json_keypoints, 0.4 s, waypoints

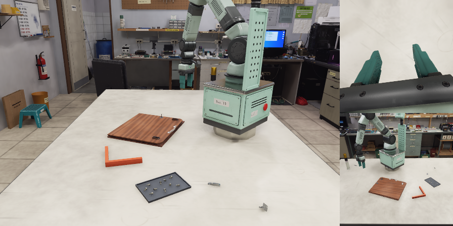R 377 -71 151, 1 1 -100, -11 99 1, 60. Camera -596 1012 487, 67 -66 -33, -70 -72 1
{"arm": {"points": [376.1, -72.0, 270.8, 381.3, -110.8, 150.6, 372.2, -31.5, 151.0]}}

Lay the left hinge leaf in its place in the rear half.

{"arm": {"points": [356.7, -235.8, 273.6, 361.2, -275.9, 153.8, 352.2, -196.6, 153.4]}}
